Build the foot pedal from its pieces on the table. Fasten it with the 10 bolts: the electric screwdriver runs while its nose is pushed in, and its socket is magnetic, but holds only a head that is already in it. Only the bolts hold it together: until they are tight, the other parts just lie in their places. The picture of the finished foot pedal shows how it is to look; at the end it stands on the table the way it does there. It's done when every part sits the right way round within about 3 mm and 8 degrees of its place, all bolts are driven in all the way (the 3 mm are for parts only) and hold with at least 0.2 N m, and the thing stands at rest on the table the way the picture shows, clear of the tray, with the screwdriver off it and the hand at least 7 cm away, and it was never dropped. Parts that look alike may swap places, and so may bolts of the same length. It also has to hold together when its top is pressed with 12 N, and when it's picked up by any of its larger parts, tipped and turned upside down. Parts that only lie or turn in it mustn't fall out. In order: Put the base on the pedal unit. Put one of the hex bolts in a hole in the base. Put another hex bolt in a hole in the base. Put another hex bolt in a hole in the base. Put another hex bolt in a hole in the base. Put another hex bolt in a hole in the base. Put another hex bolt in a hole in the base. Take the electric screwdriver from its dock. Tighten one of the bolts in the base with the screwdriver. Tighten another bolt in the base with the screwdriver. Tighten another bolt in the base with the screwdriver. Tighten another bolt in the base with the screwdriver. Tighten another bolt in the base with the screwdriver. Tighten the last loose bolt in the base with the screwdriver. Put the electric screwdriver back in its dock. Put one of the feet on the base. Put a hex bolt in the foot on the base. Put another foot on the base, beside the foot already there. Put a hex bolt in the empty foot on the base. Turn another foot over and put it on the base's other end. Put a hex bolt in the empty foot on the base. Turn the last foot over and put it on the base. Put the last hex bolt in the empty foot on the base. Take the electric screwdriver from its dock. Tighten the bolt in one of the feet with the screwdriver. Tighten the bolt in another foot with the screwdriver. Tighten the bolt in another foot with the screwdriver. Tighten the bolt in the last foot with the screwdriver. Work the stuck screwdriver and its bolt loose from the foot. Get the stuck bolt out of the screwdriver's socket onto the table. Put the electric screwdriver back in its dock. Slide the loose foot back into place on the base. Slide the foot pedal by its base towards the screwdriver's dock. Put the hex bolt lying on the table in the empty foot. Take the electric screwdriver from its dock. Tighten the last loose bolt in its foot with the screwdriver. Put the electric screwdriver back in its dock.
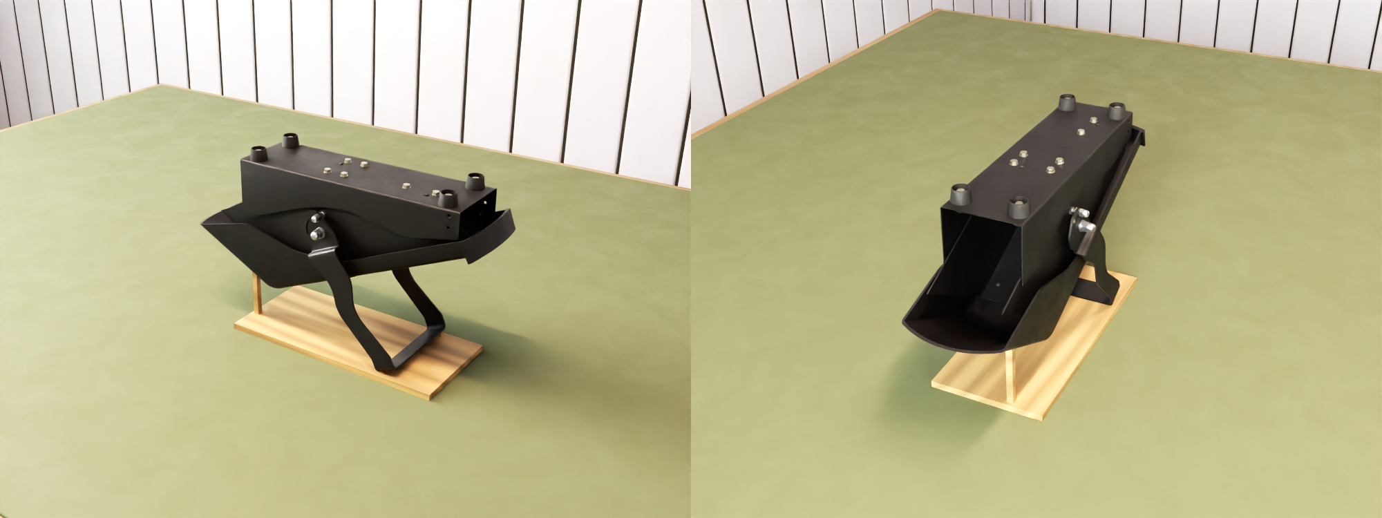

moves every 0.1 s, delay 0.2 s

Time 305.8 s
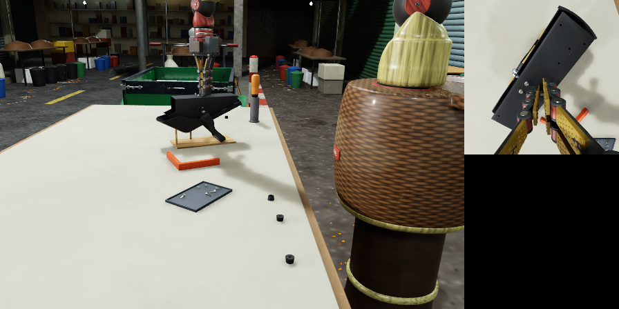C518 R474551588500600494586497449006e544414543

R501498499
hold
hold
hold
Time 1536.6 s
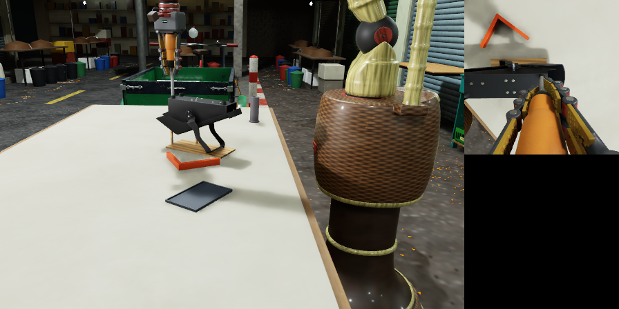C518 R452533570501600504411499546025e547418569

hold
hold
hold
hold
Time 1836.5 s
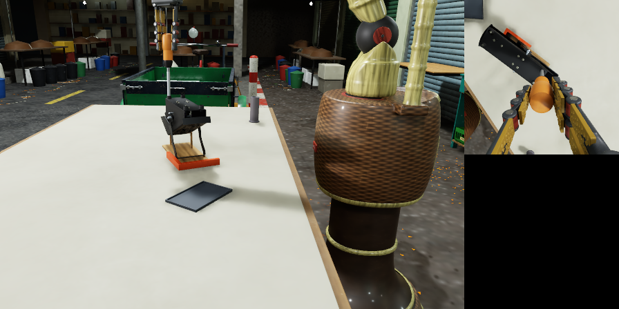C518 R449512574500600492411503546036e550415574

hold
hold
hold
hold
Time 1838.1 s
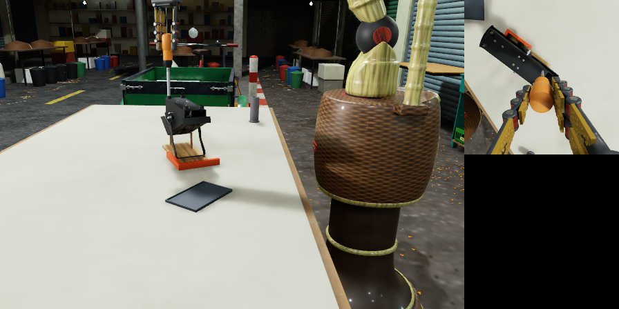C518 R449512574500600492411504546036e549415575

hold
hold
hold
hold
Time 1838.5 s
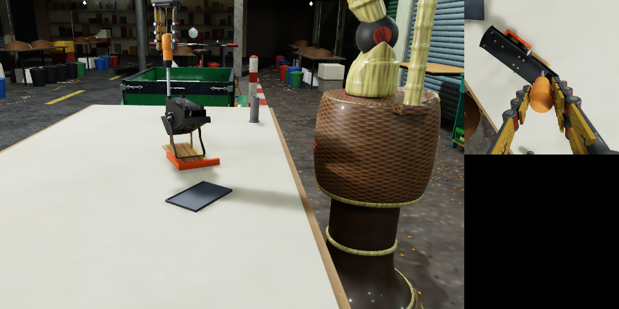C518 R449512574500600492411504546036e549415574

hold
hold
hold
hold
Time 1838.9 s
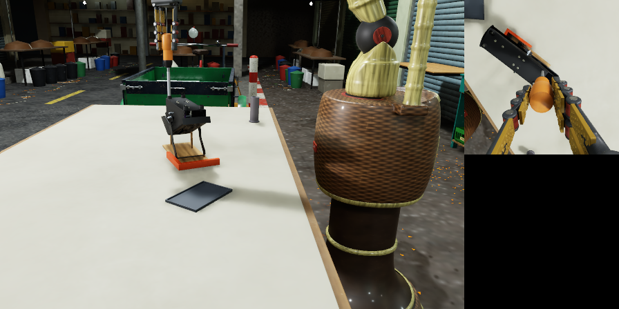C518 R449512574500600492411504546036e549415574

hold
hold
hold
hold
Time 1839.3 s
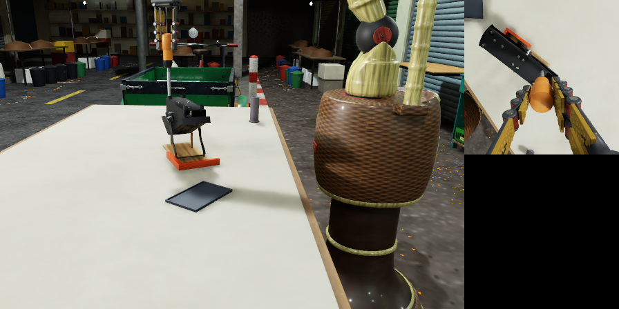C518 R449512574500600493411503546036e549415574

hold
hold
hold
hold
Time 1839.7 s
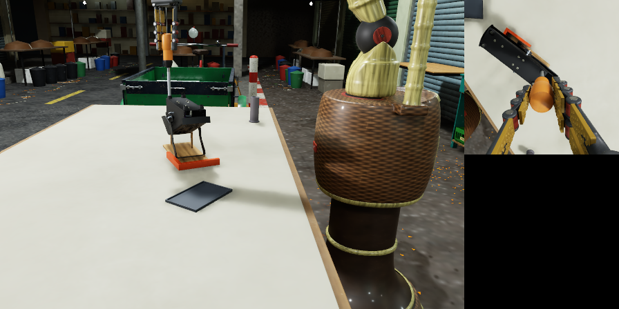C518 R449512574500600493411503546036e549415574

hold
hold
hold
hold
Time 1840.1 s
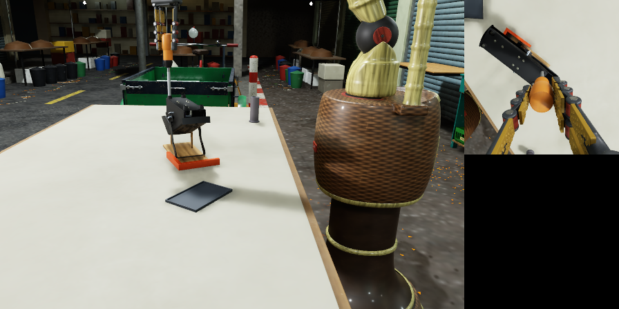C518 R449512574500600493411503546036e549415574

hold
hold
hold
hold
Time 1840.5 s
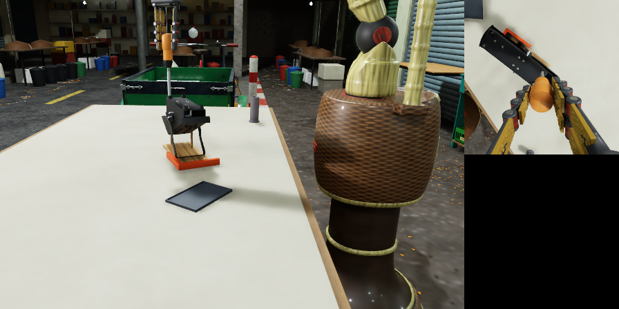C518 R449512574500600493411503546036e550415574

hold
hold
R502496501
hold
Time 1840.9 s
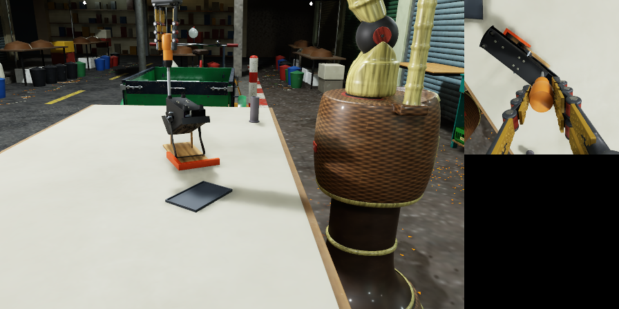C518 R449512574500600492411503546036e550415574

R502495500
R502495500
R502495500
hold
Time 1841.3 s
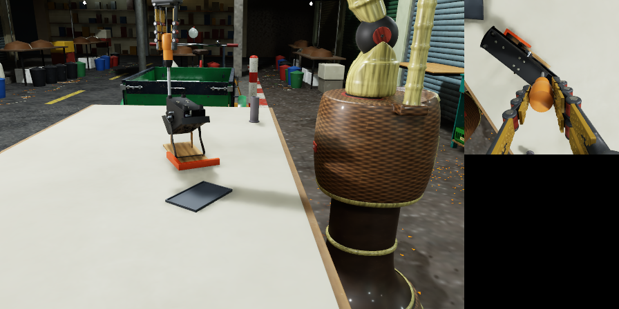C518 R449512574500600492411503546036e550415575

R501495501
R501496501
hold
hold
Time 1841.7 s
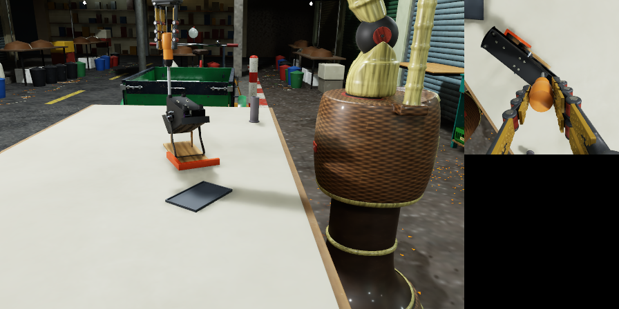C518 R449511574499600492411503546036e550415574

hold
hold
hold
hold
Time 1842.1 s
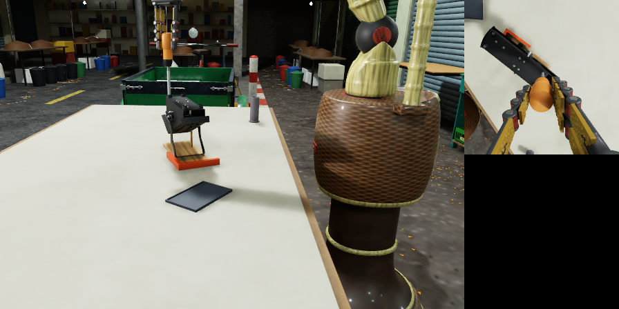C518 R449511574499600493411503546036e550414574

hold
hold
hold
hold
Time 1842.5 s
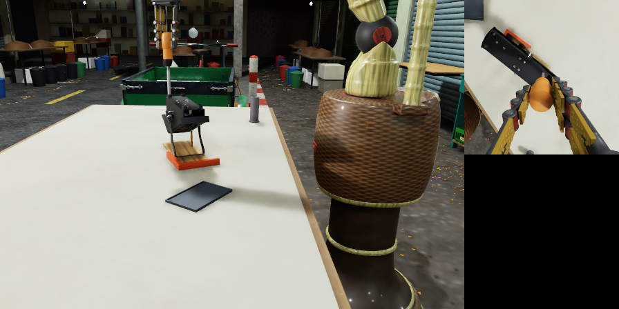C518 R449511574499600492411503546036e550415574

hold
hold
hold
hold
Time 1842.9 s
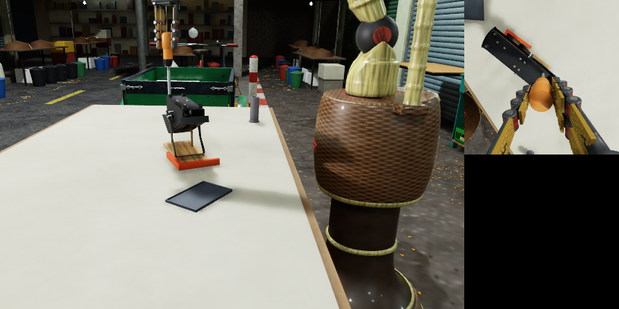C518 R449511574499600492411503546036e550415574

hold
hold
hold
hold
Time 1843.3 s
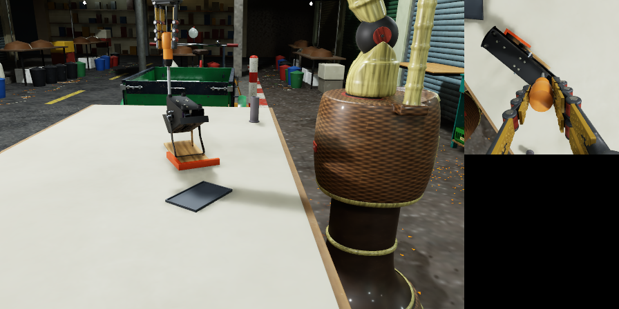C518 R449511574499600493411503546036e550415574

hold
hold
hold
hold
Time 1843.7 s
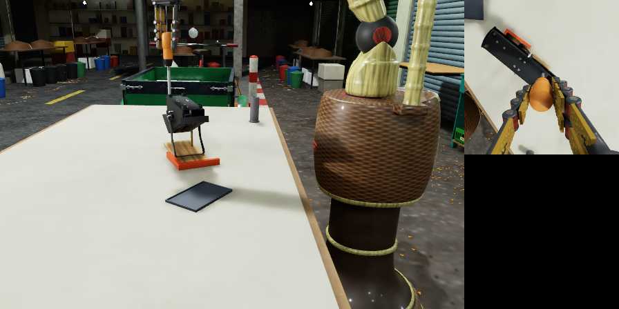C518 R449511574499600492411503546036e550415574

hold
hold
hold
hold
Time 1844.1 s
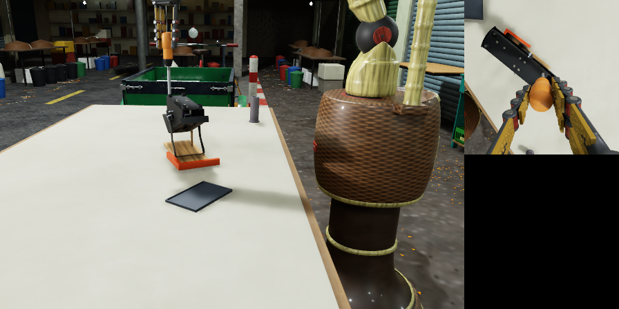C518 R449511574499600492411503546036e550415574

hold
hold
hold
hold
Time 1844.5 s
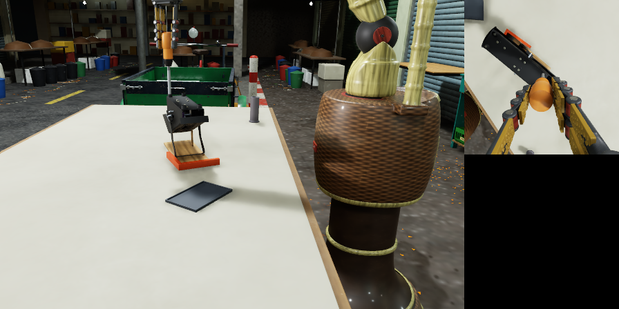C518 R449511574499600492411503546036e550415574

hold
hold
hold
hold
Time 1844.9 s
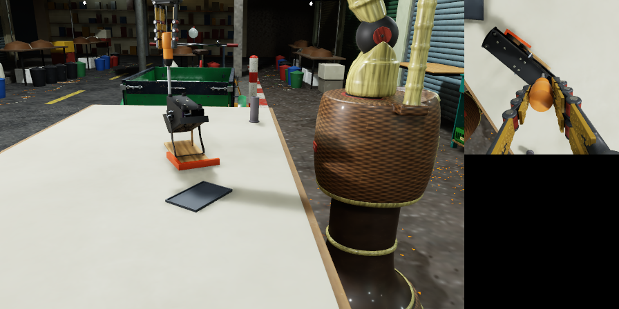C518 R449511574499600492411503546036e550415574

hold
hold
hold
hold
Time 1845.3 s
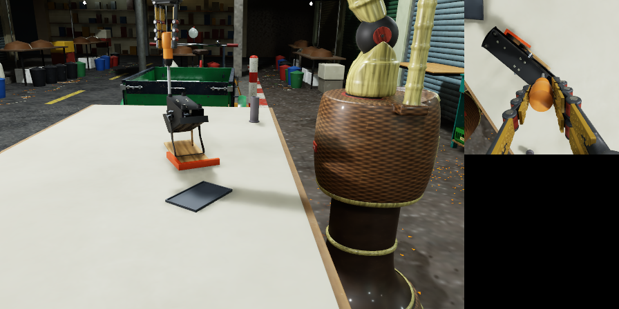C518 R449511574499600492411503546036e550415574

hold
hold
hold
hold
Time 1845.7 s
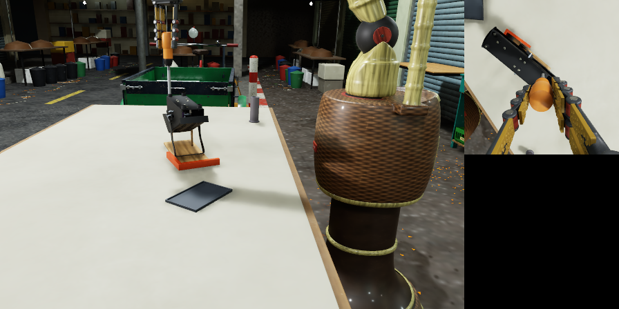C518 R449511574499600492411503546036e550415574

hold
hold
hold
hold
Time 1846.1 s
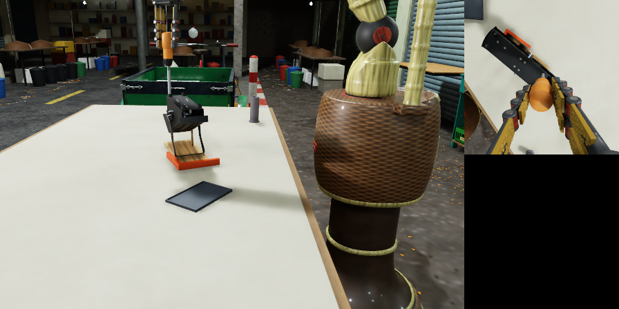C518 R449511574499600492411503546036e550415574

hold
hold
hold
hold
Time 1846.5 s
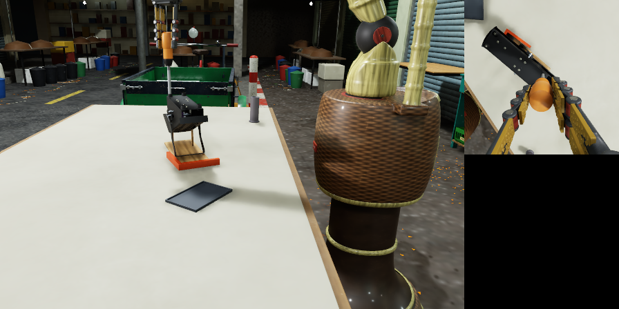C518 R449511574499600492411503546036e550415574

hold
hold
hold
hold
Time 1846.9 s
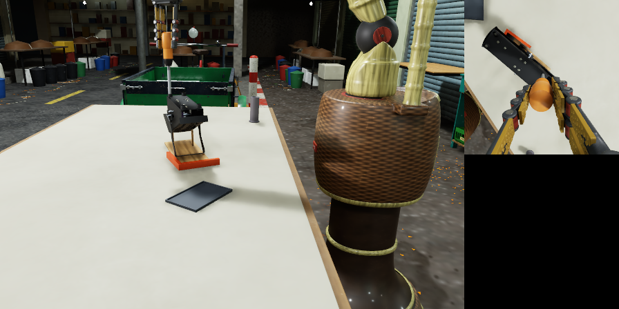C518 R449511574499600492411503546036e550415574

hold
hold
hold
hold
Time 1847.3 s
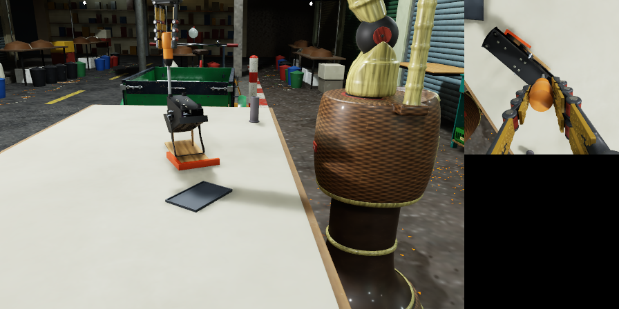C518 R449511574499600492411503546036e550415574

hold
hold
hold
hold
